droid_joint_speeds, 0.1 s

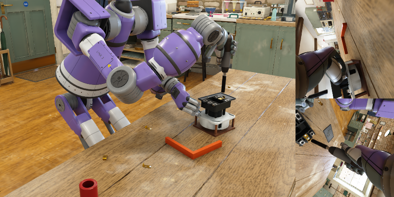R joints 90 21 -38 96 91 -68 -113, 567 75 1031, 66 65 -37, -73 66 -15, 0, tips 65 96 79, 21 36 80, 5 32 72, -11 30 66. L joints 38 10 -50 124 -30 -65 -32, 476 -11 814, 79 38 -48, -44 90 -1, 0, tips 17 -42 105, 20 -49 106, 7 -45 63, -10 -43 56. Torso joints 349. Base. Camera 888 -944 1254, -54 77 -36, 82 57 0

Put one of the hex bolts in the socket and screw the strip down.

[0.00, 0.00, 0.00, 0.00, 0.00, 0.00, 0.00, 1.00, 0.000, 0.000, 0.000, 0.000, 0.000, 0.000, 0.000, 0.000, 0.000, 0.000, 0.000, 0.000, 0.00, 0.00, 0.00, 0.00, 0.00, 0.00, 0.00, 1.00, 0.000, 0.000, 0.000, 0.000, 0.000, 0.000, 0.000, 0.000, 0.000, 0.000, 0.000, 0.000, 0.000, 0.000, 0.000, 0.00]
